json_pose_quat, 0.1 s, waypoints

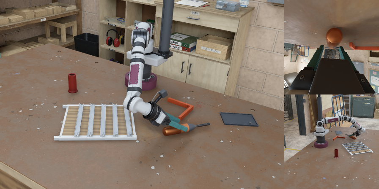R 295 370 41, -68 52 -52, -60 -80 -1, 54. Camera 1260 738 690, -77 -44 -46, -52 85 6
{"arm": {"position": [0.295, 0.370, 0.041], "rotation": [0.158, -0.828, 0.276, 0.462], "gripper": 0.054}}

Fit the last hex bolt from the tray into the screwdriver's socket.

{"arm": {"position": [0.276, 0.401, 0.081], "rotation": [0.147, -0.849, 0.253, 0.439], "gripper": 0.024}}
